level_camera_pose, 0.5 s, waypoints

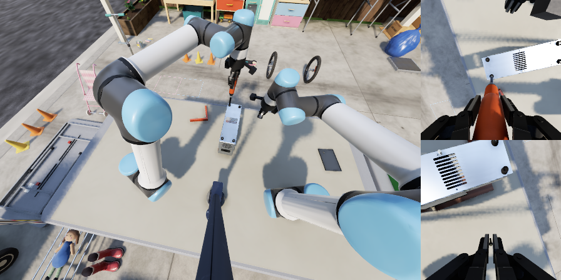R 278 607 499, 0 98 21, 55 -17 81, 6. L 124 509 632, 1 100 0, -44 1 -90, 42. Camera 846, 0 87 49, 100 0 0
R570652375500598521555483581006 L531627408501600500456501410042

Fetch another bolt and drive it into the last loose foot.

R542652376510599505545490589006 L531627408501600500456501410033
